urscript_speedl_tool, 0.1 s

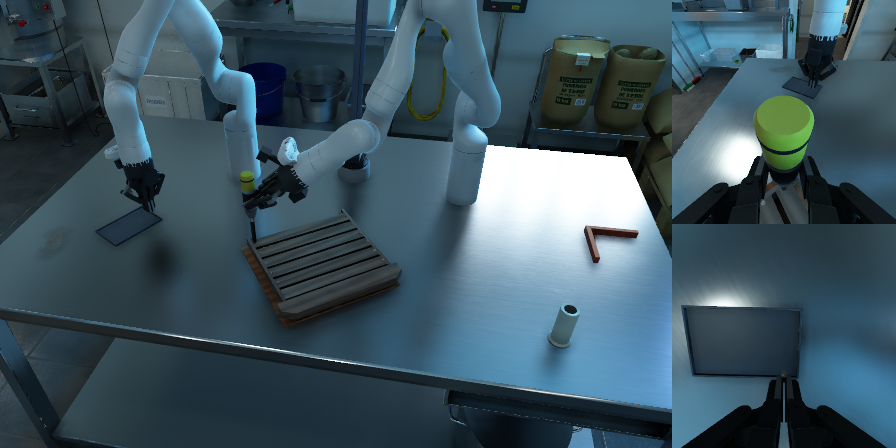R -509 852 1193, 0 100 0, 61 0 79, 2. L -195 740 1054, -81 58 8, 11 1 99, 31. Camera 914, 0 61 79, 100 0 0

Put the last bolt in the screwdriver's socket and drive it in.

speedl(in_tool([-0.022, 0.009, -0.086, -0.05, -0.23, -0.64]), a=5) # right
rq_move(255) # right
speedl(in_tool([-0.002, -0.010, -0.002, 0.00, 0.00, 0.00]), a=5) # left
rq_move(254) # left
